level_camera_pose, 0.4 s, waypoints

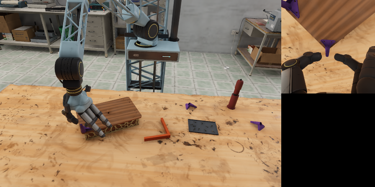R -256 589 621, -1 100 1, 94 1 -35, 36, tips 0 -31 158, 30 124 158, 0 28 160, -30 123 158. Camera 702, 1 56 83, 100 -2 0
R436647405499600501594501465036t500500500i500500500m500500500r500500500

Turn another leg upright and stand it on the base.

R437646406499600501594501465029t500503500i500501499m500496499r500501499
